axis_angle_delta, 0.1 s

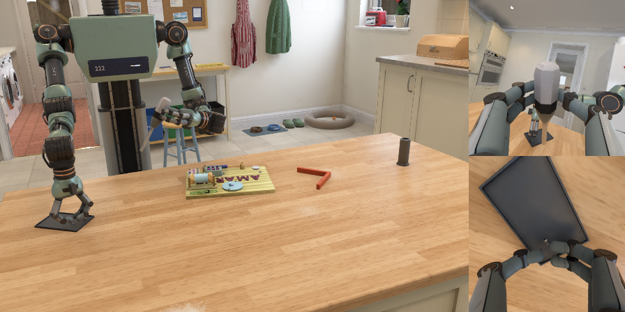R 618 -219 20, 0 0 -100, -47 88 0, 8, tips 0 -13 129, 12 12 130, -12 12 130. L 499 96 299, 35 -87 36, -94 -30 19, 27, tips 0 22 144, 12 -23 146, -12 -23 146. Base. Camera 1845 -94 617, -89 29 -34, 32 95 -4

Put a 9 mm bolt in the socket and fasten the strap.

right position: -0.1 -0.1 -1.0; rotation: 0.00 -0.35 0.94 0.7; gripper: 0.0; thumb: 0.0 0.3 -0.1; index: 0.0 -0.3 -0.1; middle: 0.0 -0.3 -0.1
left position: 0.0 0.0 0.1; rotation: -0.93 -0.38 0.00 0.1; gripper: 1.3; thumb: 0.0 -3.1 -1.6; index: 0.0 2.6 -1.0; middle: 0.0 2.5 -0.9
base: 0.0 0.0 0.0
